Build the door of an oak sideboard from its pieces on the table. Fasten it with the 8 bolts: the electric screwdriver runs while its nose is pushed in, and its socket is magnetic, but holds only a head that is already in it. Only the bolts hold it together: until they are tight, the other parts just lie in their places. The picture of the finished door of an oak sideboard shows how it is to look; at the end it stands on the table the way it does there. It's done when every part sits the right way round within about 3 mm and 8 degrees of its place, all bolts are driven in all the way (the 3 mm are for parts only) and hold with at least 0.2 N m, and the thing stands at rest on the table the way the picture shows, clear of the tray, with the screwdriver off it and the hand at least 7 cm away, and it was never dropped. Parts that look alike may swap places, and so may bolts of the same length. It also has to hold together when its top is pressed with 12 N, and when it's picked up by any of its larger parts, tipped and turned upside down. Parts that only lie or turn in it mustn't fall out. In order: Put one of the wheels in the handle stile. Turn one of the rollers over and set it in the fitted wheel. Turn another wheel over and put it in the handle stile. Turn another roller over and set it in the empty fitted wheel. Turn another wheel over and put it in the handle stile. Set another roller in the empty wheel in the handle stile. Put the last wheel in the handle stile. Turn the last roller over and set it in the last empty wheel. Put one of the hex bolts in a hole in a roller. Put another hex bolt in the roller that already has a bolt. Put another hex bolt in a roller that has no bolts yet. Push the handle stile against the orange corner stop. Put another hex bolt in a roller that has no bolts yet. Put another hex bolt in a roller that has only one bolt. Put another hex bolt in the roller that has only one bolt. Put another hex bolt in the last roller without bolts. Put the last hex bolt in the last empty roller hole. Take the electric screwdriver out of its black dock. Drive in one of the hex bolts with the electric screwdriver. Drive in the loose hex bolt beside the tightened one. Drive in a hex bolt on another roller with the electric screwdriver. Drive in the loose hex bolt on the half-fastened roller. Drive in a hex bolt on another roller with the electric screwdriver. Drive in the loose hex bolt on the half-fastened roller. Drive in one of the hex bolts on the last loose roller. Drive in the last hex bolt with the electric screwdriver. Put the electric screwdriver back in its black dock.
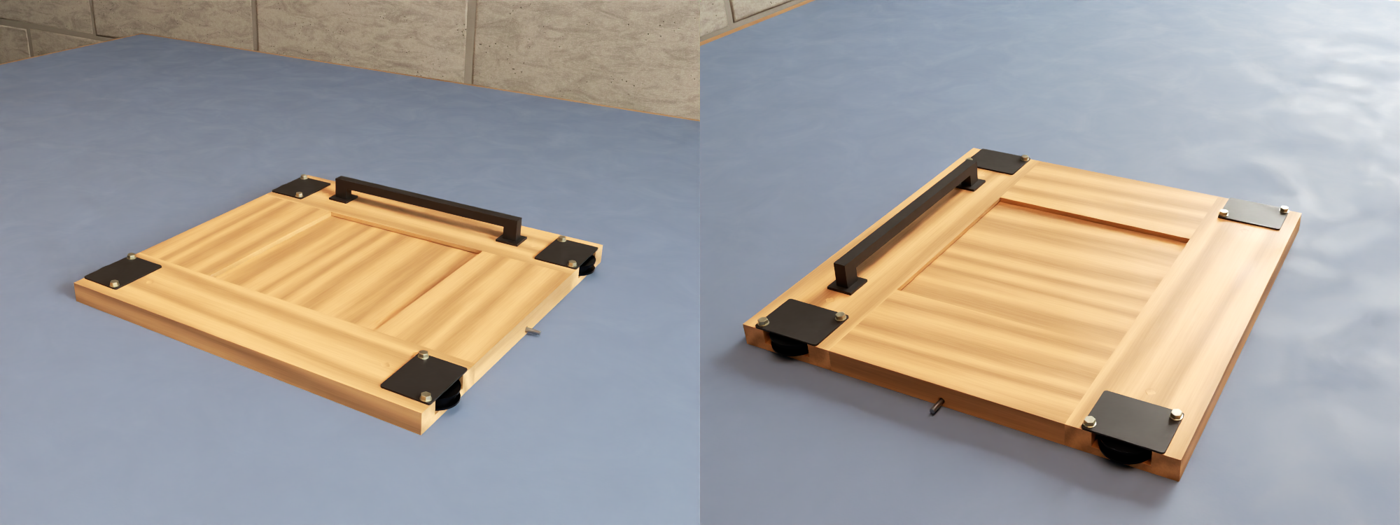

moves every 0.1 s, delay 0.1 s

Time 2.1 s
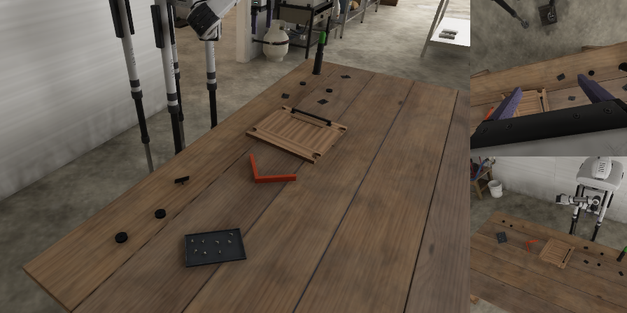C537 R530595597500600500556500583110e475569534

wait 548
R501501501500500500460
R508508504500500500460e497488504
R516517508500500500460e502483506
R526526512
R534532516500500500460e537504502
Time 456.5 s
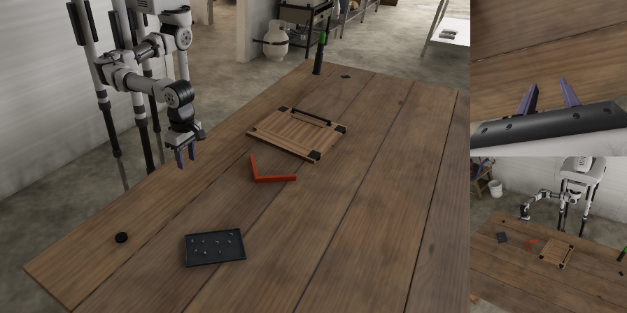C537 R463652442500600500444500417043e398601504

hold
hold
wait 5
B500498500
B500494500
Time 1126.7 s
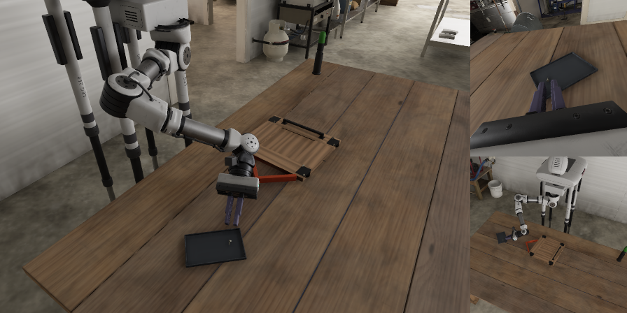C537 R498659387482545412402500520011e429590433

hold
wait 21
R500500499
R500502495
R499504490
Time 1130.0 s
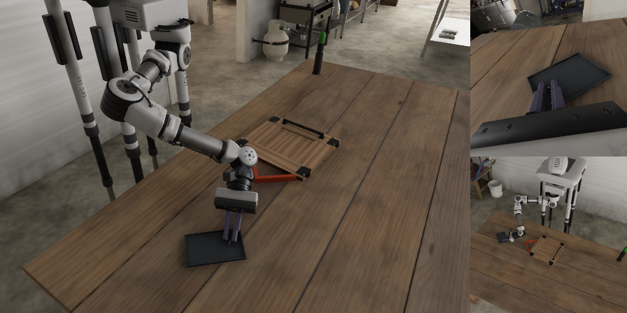C537 R497664378483545412402500519011e429593433

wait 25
R501500500
R501499500
hold
R500500500
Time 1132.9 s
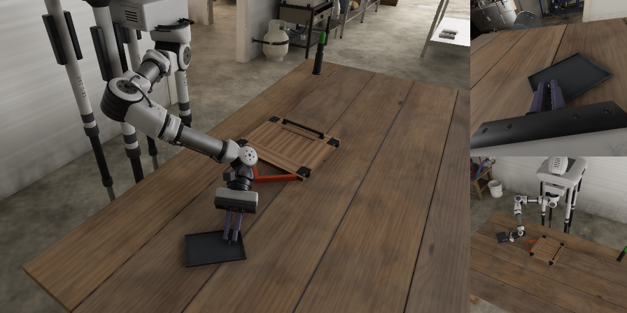C537 R498664378483545412402500518011e429593433

R500501500
R500502500
hold
hold
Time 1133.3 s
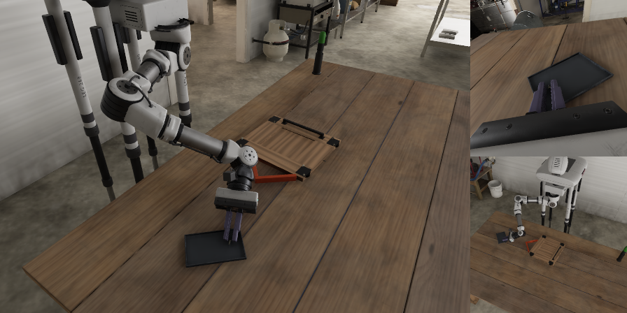C537 R498664378483545412402500518011e429593433

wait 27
R500500500
R500498500
hold
R500500500
R500502500
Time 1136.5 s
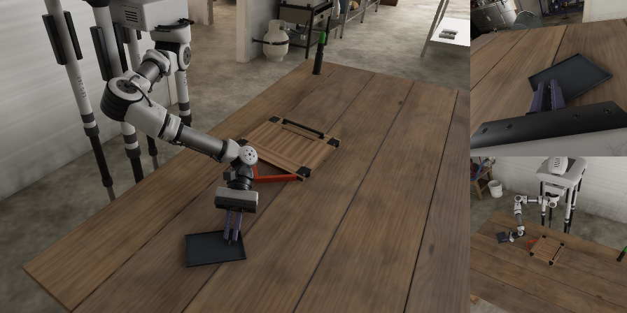C537 R498664378483545412402500518011e429593433

hold
R500501500
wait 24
R500501500500500500496
hold
hold
hold
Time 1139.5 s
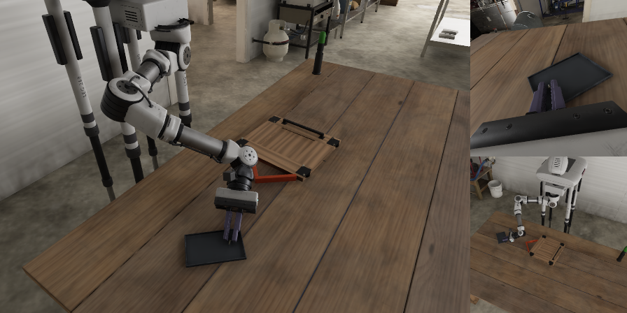C537 R498664378483545412402500518011e429593433

hold
R500501500500500500497
hold
hold
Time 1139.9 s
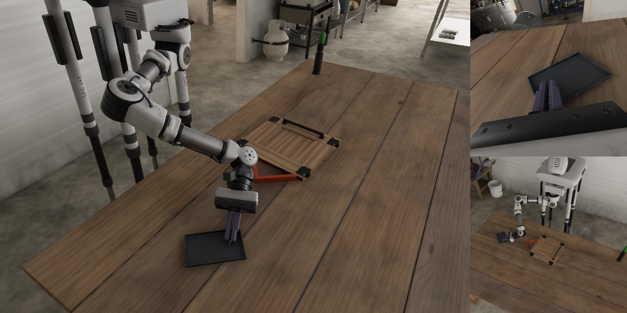C537 R498664378483544412402500519005e429593433

R501501500500500500504
hold
hold
hold
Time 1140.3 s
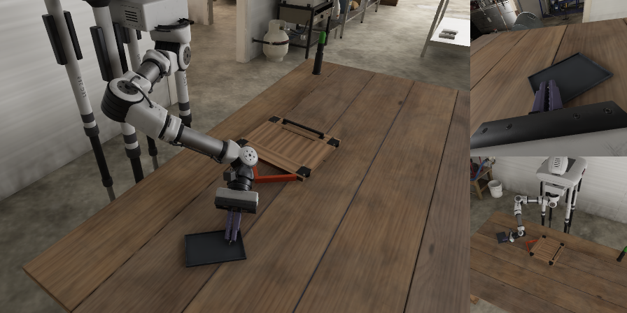C537 R498664378483544412402500519005e429593433

hold
hold
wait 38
R500497499501500500500e500493500
R500489499
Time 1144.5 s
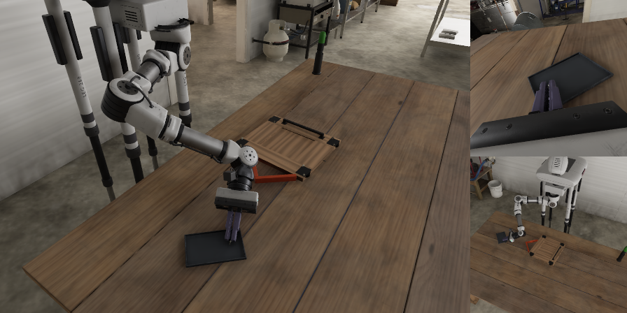C537 R498664378483544412402500519005e429593433

R497480504504503499500
R491477512509508498500
R484476521516514496500
R479478530522520493500
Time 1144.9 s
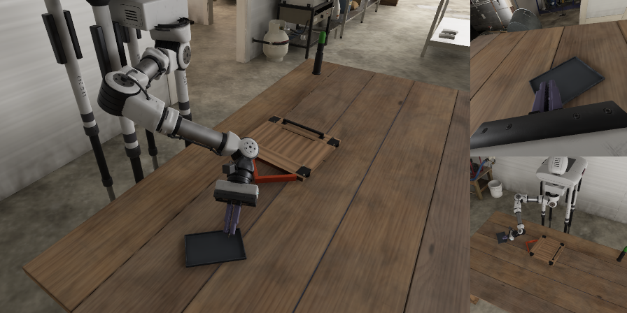C537 R495657381478552418403500525005e425587434

R475482534525524490500
R474486536526526487500e476501508
R474491535525526485500e474494510
R474496536524526483500
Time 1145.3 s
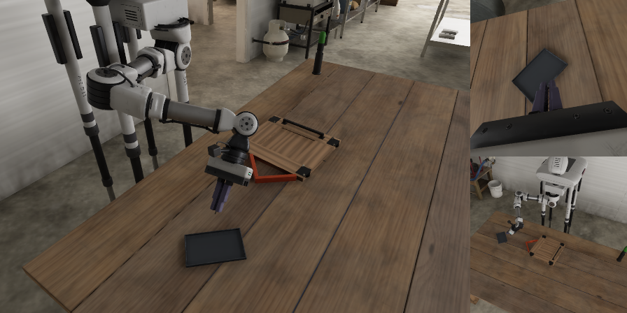C537 R486650395467580450417501555005e415586438

R474499536522525481500e461510516
R474504536520525479500
R476506534518525478500
R476510534516524477500
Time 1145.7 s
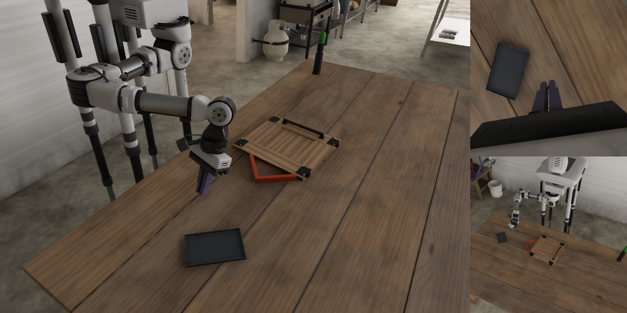C537 R477649408478596482438501578005e403589443

R479510530512522479500
R482509525509518481500
R487507518506514486500
R491505513504510490500
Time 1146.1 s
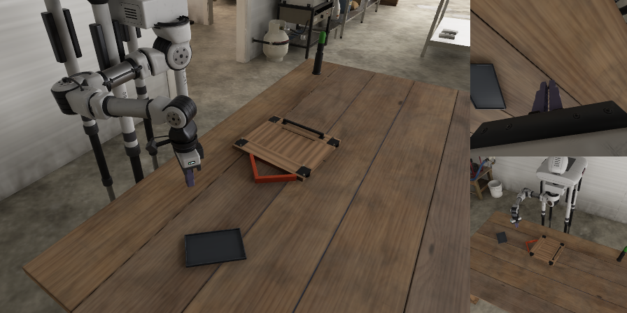C537 R468653421509600503467500594005e381605462

R495504508503506494500
hold
hold
hold
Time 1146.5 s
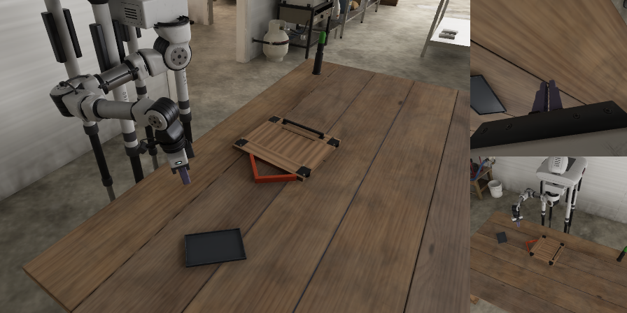C537 R466654424516599505474499596005e379608466

hold
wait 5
B500502500
B500506500
B500510500
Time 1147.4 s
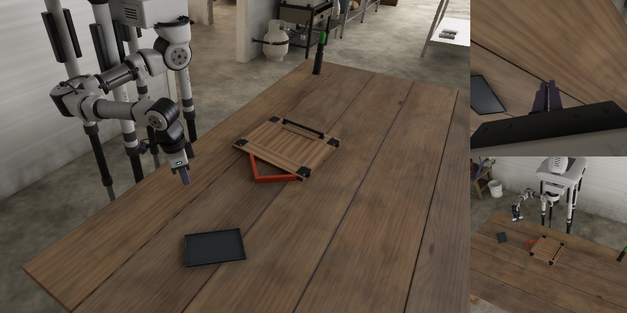C537 R466654424516599505474499596005e379608466

B500513500
B500516500
B500519500
B500522500
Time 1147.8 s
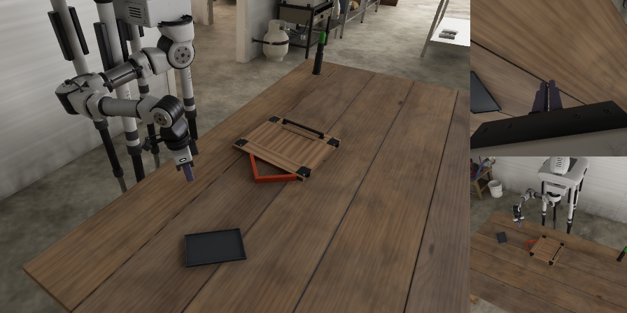C537 R469654429516599505474499596005e383608471

B500525500
B500529500
B500532500
B500534500
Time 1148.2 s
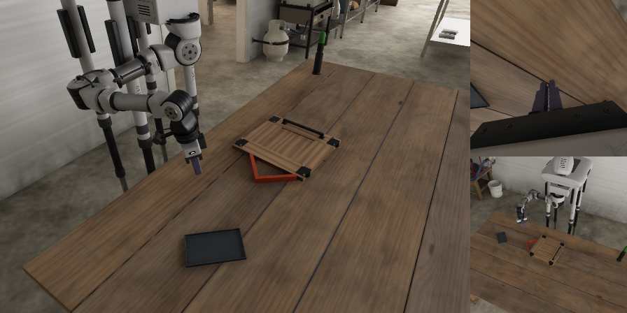C537 R474654436516599505474499596005e387608478

B500536500
B500538500
B500540500
B500542500
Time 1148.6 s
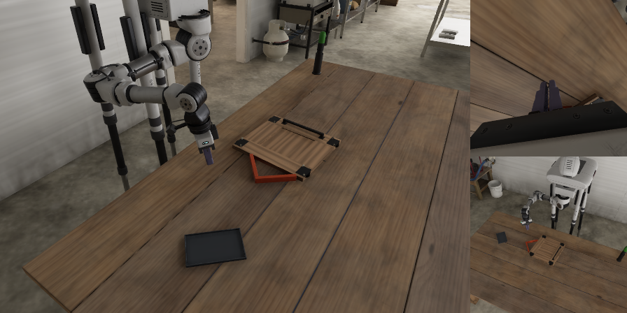C537 R484654450516599505474499596005e398608494

B500544500
B500545500
B500546500
B500547500
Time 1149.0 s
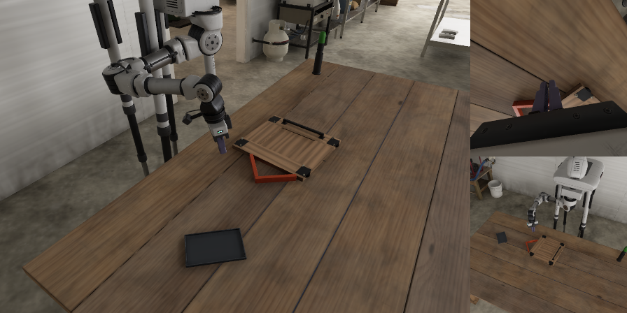C537 R494654465516599505474499596005e408608509

B500547500
B500548500
B500548500
B500548500
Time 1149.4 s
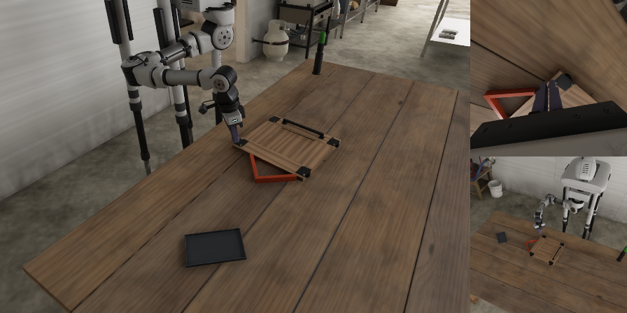C537 R505654482516599505474499596005e419608525

B500547501
B500546501
B500546500
B500545500
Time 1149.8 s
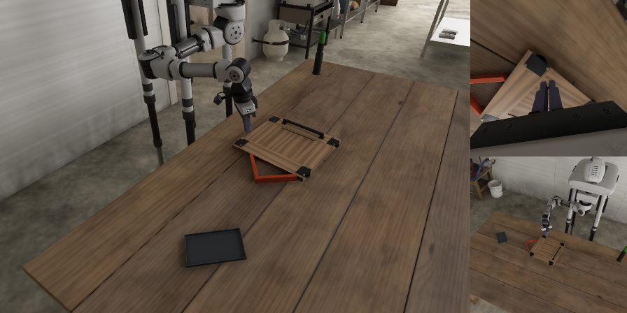C537 R515654496516599505473499596005e427608537

B500543500
B500541500
B500540500
B500538500
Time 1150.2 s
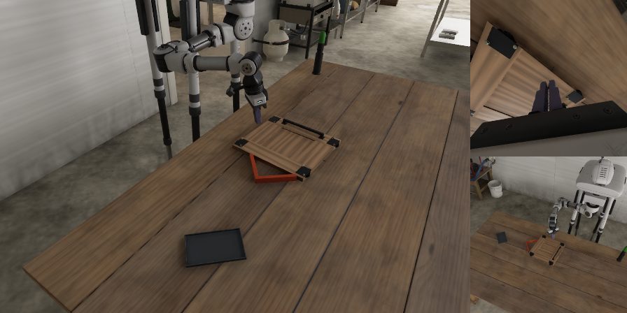C537 R526654512516599505474499596005e440608555

B500535500
B500532500
B500530500
B500528500
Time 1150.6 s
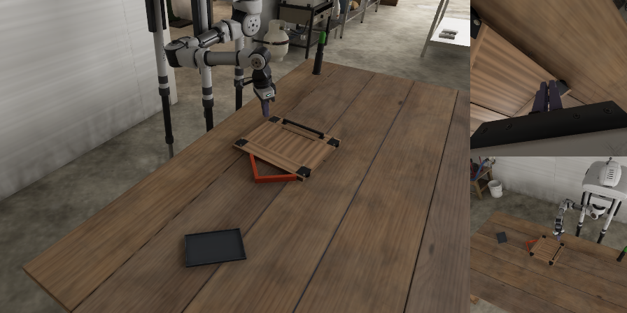C537 R533654523516599505474499596005e446608564

B500525500
B500521500
B500518500
B500514500
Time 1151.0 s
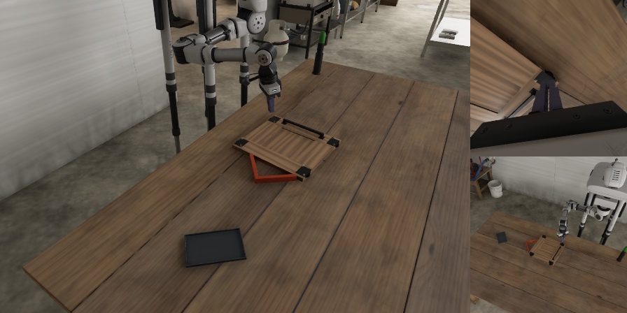C537 R539654532516599505474499596005e453608574

B500511500
B500508500
hold
hold
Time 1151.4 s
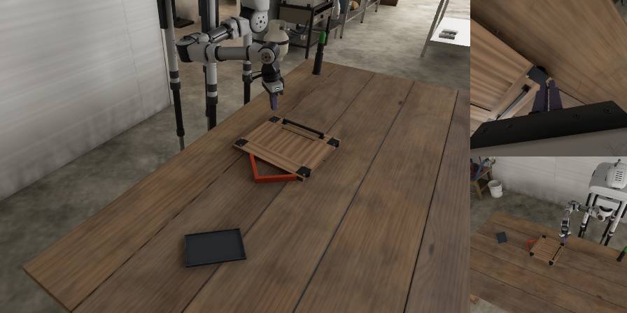C537 R542654536516599505474499596005e454608577

hold
hold
hold
hold
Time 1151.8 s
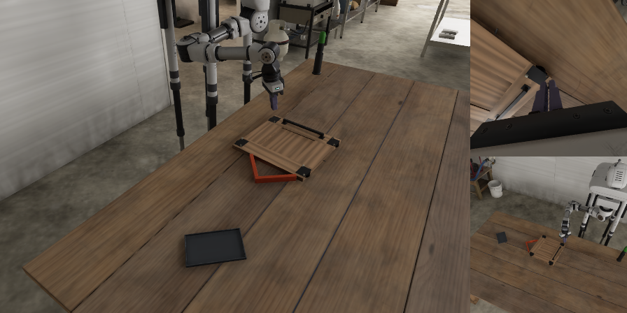C537 R542654536516599505474499596005e454608577

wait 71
R500501500
R500507499500500499500
R499513498500500497500
R499515498501500497500
